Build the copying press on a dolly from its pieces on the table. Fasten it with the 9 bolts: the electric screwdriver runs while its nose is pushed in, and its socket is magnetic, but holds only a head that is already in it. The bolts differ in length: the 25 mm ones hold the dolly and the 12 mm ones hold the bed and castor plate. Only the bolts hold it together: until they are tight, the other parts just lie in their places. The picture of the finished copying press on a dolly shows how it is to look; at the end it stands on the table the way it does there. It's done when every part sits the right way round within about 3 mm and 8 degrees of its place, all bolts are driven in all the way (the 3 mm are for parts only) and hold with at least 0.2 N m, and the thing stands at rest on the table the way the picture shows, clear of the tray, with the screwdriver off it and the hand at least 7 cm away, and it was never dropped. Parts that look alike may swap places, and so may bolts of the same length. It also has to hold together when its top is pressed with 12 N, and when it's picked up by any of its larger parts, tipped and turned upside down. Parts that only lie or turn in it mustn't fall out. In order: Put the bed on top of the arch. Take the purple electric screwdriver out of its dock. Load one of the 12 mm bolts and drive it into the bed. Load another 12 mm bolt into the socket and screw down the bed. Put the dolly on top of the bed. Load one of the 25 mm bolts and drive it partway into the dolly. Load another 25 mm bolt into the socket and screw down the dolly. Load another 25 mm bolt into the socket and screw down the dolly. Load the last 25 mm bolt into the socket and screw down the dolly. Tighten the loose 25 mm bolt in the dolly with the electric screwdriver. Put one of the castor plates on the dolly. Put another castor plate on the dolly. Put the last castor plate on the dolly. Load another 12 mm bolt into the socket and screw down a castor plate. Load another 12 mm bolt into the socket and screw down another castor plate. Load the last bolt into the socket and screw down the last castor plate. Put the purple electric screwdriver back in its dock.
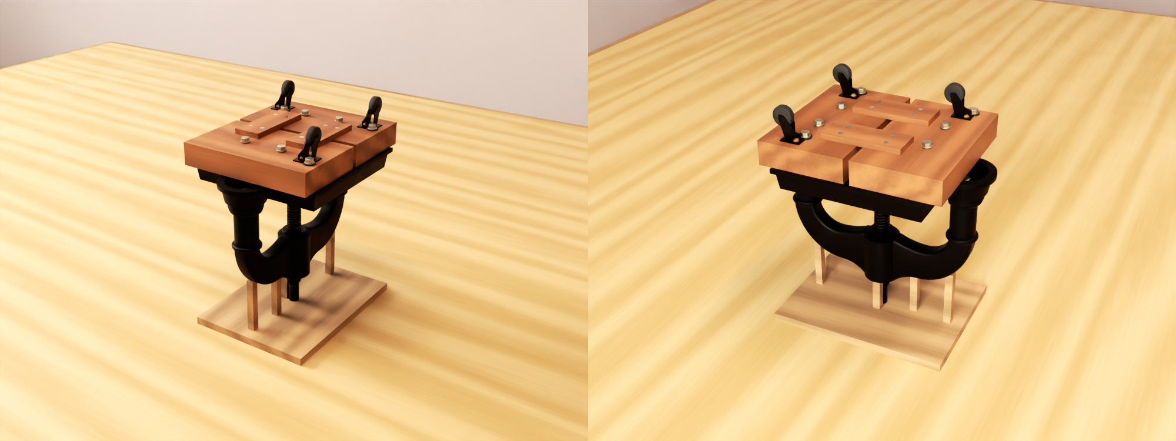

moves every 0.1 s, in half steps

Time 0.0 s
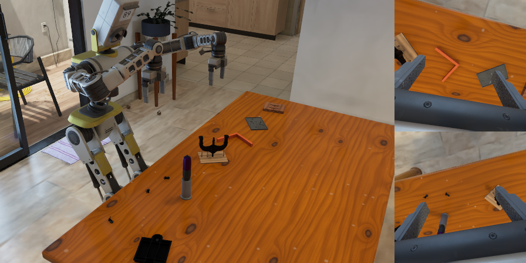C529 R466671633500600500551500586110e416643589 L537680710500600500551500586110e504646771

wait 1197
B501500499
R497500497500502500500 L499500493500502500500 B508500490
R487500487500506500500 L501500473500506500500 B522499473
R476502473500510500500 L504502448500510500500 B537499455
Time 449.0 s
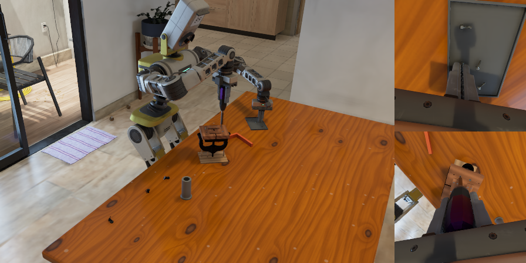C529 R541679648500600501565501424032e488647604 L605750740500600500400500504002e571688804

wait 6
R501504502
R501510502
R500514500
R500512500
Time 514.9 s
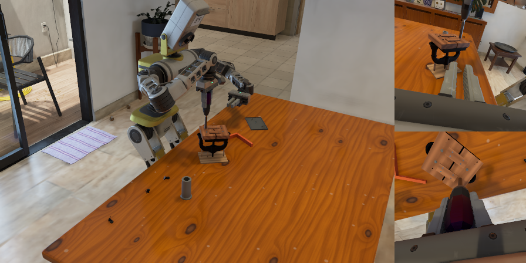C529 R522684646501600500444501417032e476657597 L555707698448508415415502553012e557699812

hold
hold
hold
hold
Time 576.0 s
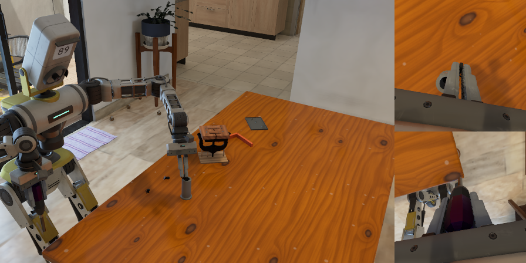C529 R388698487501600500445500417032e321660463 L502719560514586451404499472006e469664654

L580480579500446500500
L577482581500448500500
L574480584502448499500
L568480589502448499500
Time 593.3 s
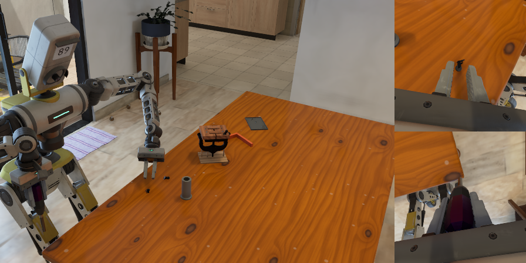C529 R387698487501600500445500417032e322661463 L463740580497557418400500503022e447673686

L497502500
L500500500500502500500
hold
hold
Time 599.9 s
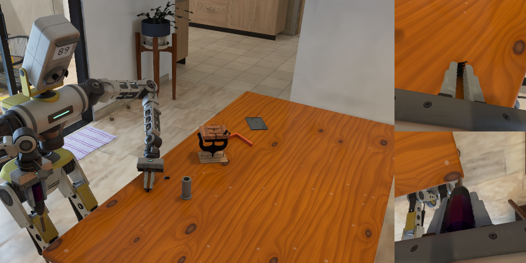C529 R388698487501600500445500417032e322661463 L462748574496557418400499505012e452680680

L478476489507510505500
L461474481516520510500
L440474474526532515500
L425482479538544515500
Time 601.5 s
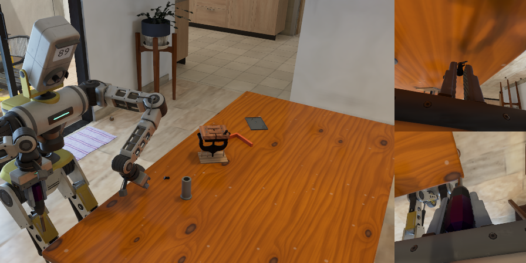C529 R388698487501600500445500417032e322662463 L461744574533578553417496556012e469667605

L515520496509504482500
L504518499504502492500
L502514499
L500508500
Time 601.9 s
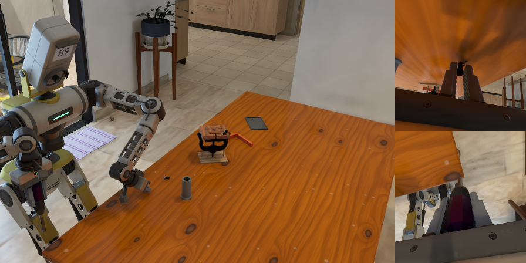C529 R388698487501600500445500417032e322662463 L462748574538574555418500557012e467669600

L500504500500500500515
L498502501500500500508
hold
hold
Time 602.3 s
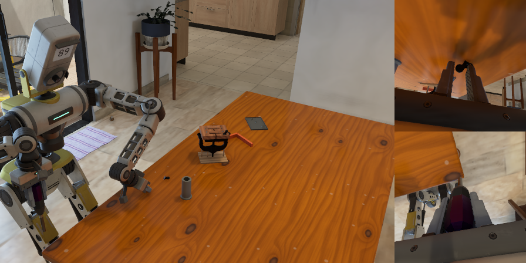C529 R387698487501600500445500417032e322662463 L462748574538574555418500557020e467670600

L501500502498500501508
hold
L500500500500500500500
hold
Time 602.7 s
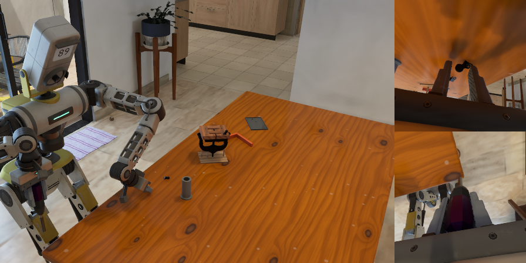C529 R387698487501600500445500417032e322662463 L462748574538575555418500557028e467670600

hold
hold
hold
hold
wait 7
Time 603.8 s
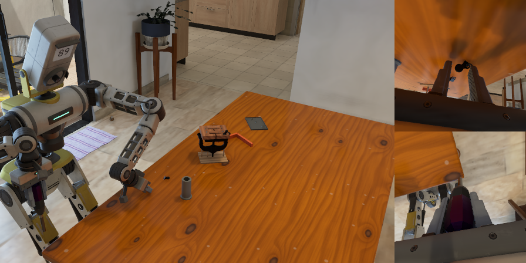C529 R387698487501600500445500417032e322662463 L462748574538575555418500557028e467670600

hold
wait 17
L500494500
L500488500
L498480501498494501500
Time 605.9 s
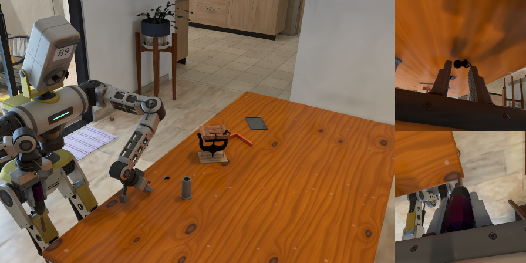C529 R387698487501600500445500417032e322662463 L462747574538575555418500557028e467669600

L495476507497486503500
L490474513494472502500
L488478520491456505500e510474525
Re500500500 L487484521487440506500
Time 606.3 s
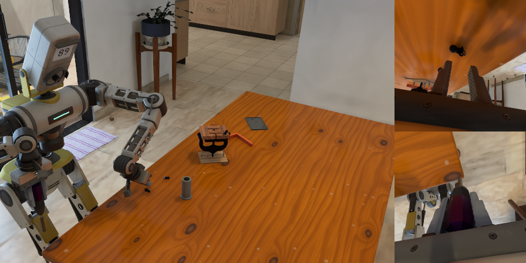C529 R388698487501600500445500417032e322661463 L460742576524578558408500539028e469665605

L487492519483426504500e516490551
Re502506499 L491498508481420502500
L501496494479418499489
L510498484479418497500
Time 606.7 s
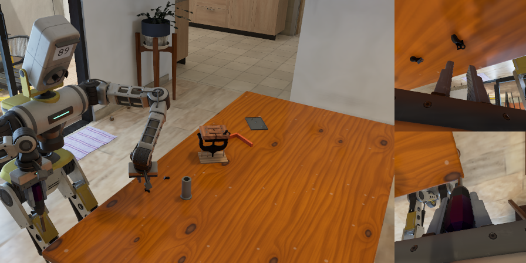C529 R387698487501600500445500417032e322662463 L458740578491586550402500482017e472665616

L524492472481418492500
L531494472485426491500
L535496474487436490500
L529496479491452492500e501492517
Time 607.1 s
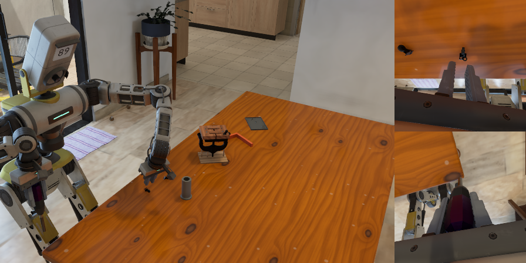C529 R388698487501600500445500417032e322662463 L464739572474592529426500433017e473665625

L521496485493470495500
L512496493497486497500
L504500499499494498500
hold
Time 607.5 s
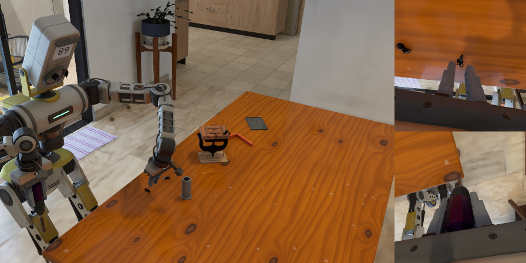C529 R387698487501600500445500417032e322661463 L467738570472593522437499422017e473664626

L500500500
hold
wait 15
L497508503
L491516505500502500500
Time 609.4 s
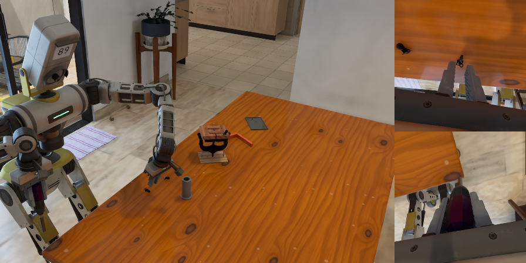C529 R387698487501600500445500417032e322661463 L467739570472594522437499423017e473665626

L486528509
L483534511500502500500
L483536511
L488532507500502500500
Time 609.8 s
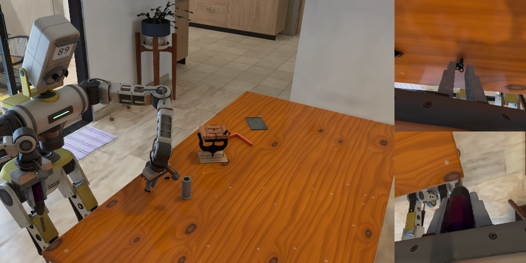C529 R387698487501600500445500417032e322661463 L464746572473593523436500423017e473668627

L491526505
L494520502
L498512501
L500508500500500500483
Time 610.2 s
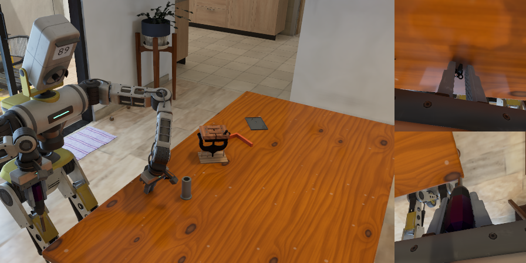C529 R387698487501600500445500417032e322661463 L463750573473593523435500424017e473670627

hold
hold
hold
hold
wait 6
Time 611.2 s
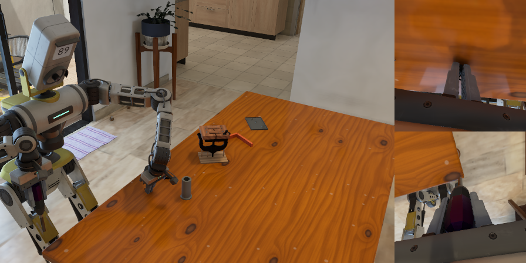C529 R387698487501600500445500417032e322661463 L463750573473593523435500424006e473670626

Le497538515
hold
hold
hold
hold
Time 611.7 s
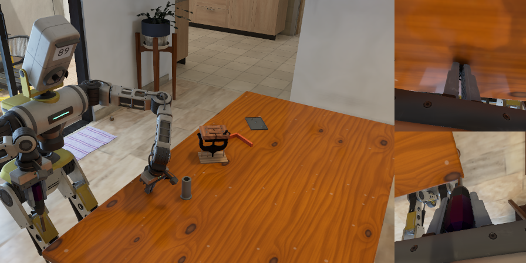C529 R387698487501600500445500417032e322662463 L463750573473593523435499424006e473675628

hold
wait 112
L500496503
L501488504
L507472505497498497500
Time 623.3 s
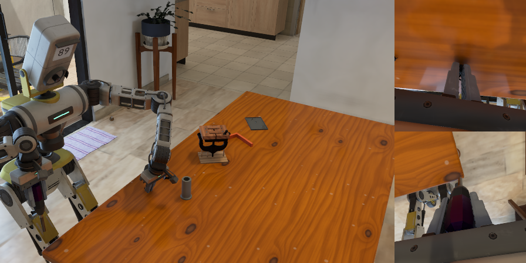C529 R388698487501600500445500417032e322662463 L463748573473594523435500424006e473674629

L515454509495494494500
L526438515492490491500
L533426522491488489500
L545420530489486483500
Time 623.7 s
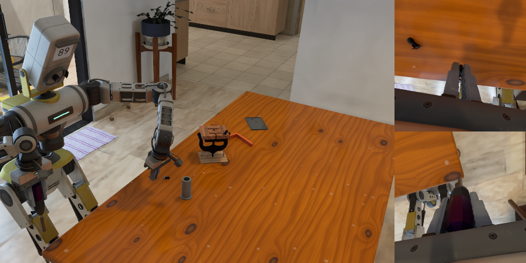C529 R388698487501600500445500417032e322662463 L469734577479597515441499419006e473667638

L556422537488482479500
L562428544487480477500
L568436551487478477500
L573442554487478475500
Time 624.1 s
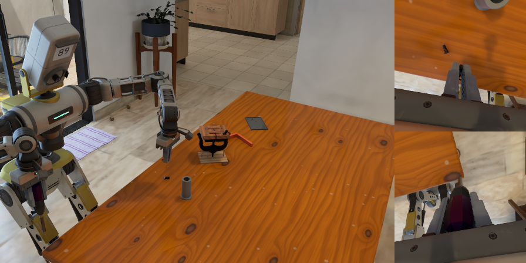C529 R387698487501600500445500417032e322662463 L483719587495600502455500411006e469660654

L574448555488478473500
L576452561490478472500e470486564
L579456567491478474500
L578460570491480474500
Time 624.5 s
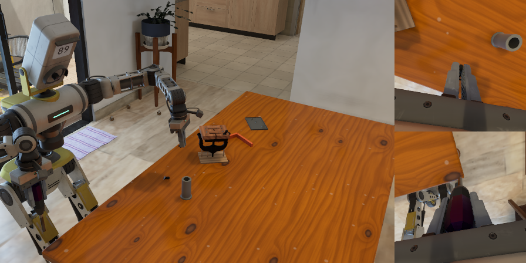C529 R387698487501600500445500417032e322661463 L500709601515599495470500405006e463658668

L577464574493480472500
L574466577494480471500
L573470580496480473500
L575472581496480473500
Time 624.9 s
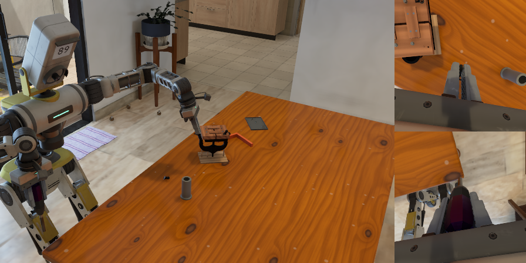C529 R387698487501600500445500417032e322661463 L516702618536593495484500401006e456659678

L573478582496480473500
L569484583498480473500
L568488586500480474500
L567496587500480474500
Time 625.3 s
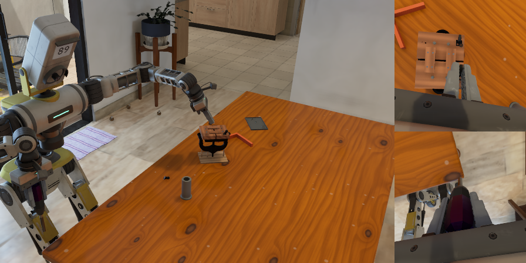C529 R387698487501600500445500417032e322661463 L531698636554584500499500400006e450661684

L561506587500482474500
L549522579502484477500
L539534566502486480500
L528536550501490486500
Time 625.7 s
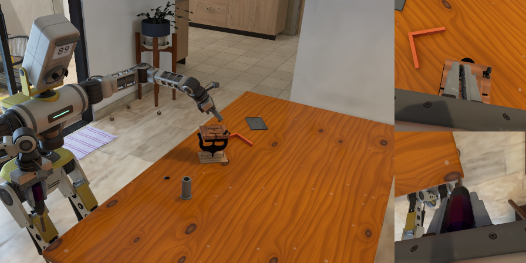C529 R388698487501600500445500417032e322661463 L542704652566575507511500401006e446663688

L520532533501494492500
L511524517
L505516503
L502508499
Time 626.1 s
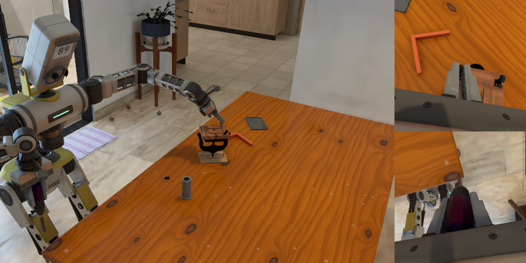C529 R387698487501600500445500417032e322661463 L544708655567573509512500401006e445664688

hold
hold
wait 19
L498502501
L498506501
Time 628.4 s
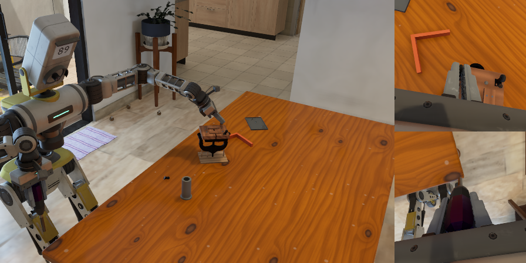C529 R387698487501600500445500417032e322661463 L544709655567573509513500401006e445664688

L500510500
L500510500
L500508500
L500506500
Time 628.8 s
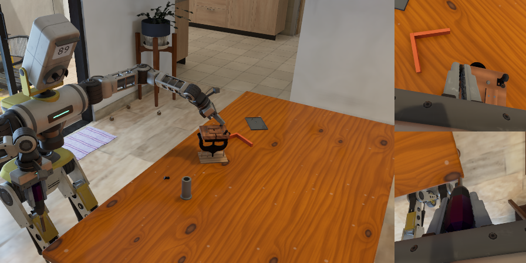C529 R387698487501600500445500417032e322661463 L544710655567573509513500401006e445664688

L500506500
L500506500
L500506500
L500506500
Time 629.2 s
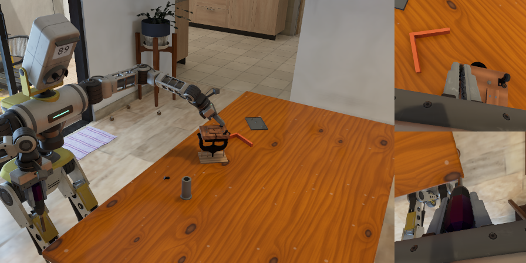C529 R387698487501600500445500417032e322661463 L544711655568573509513500401006e446664688

L500506500500498500500
hold
hold
hold
hold
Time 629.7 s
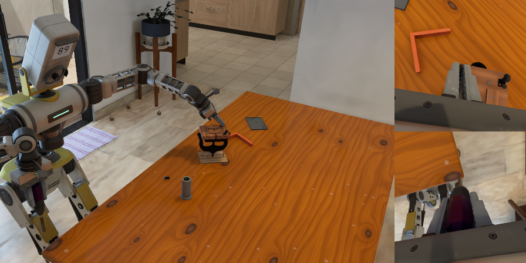C529 R387698487501600500445500417032e322661463 L544711655568573509513500401006e446664688

Le498510501
Re500500500
hold
hold
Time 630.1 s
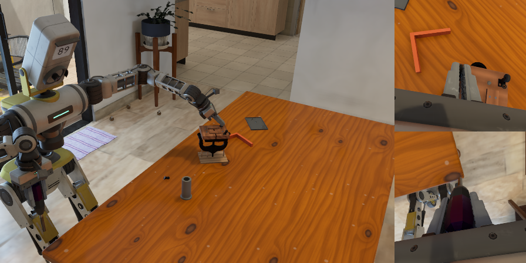C529 R387698487501600500445500417032e322661463 L544711655568573509513500401006e446665688

hold
hold
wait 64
L498506501500502500514
L498504501500502500509
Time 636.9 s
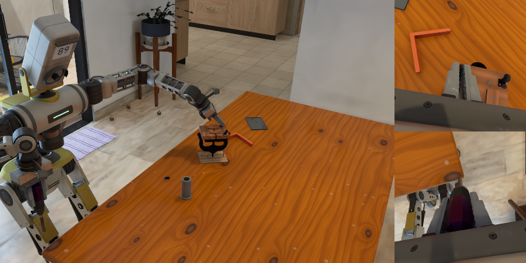C529 R387698487501600500445500417032e322661463 L544712655568573509513500401015e445665688

L500500500
L497492500
L492488499
L489478499
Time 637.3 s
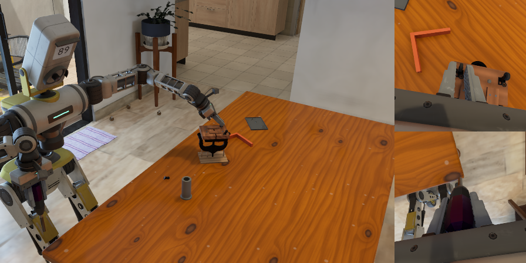C529 R387698487501600500445500417032e322661463 L543711655568573509513500401015e445665689

L486468496500500503500
L477462485498498510500
L469462471495498519500
L462472454493498532500
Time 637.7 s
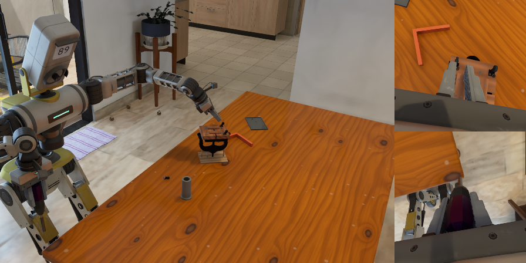C529 R387698487501600500445500417032e322661463 L538703652562578508513499401015e445664689

L456482438492498543505
L446494425491500552500
L434500417489500556497
L427502415490500557500
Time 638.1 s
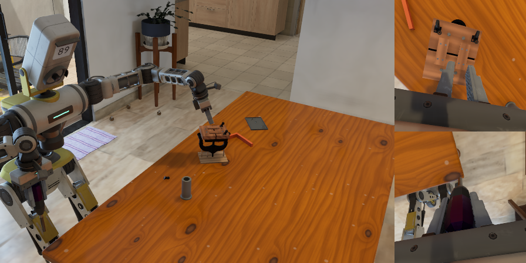C529 R388698487501600500445500417032e322661463 L526701636531595502515497401017e454661680

L424500417492502556500e544484446
Re500500500 L420500418493502555500
L417502418495502553500e534492446
L417502421496502552500
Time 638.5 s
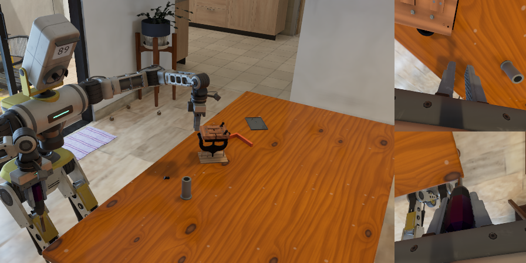C529 R387698487501600500445500417032e322661463 L509701619491600497514498401017e462660669

L418498425495502551500
L421504433494504549500
L426508439496504545500
L438522447496504537500
